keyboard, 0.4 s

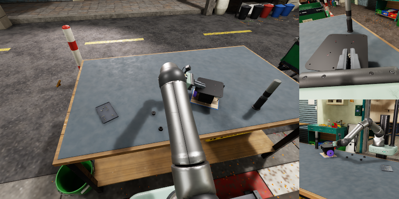R 330 565 672, 95 28 -16, -17 1 -99, 6. Base. Camera 694, 0 71 70, 100 0 0

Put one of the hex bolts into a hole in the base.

> f2 x6
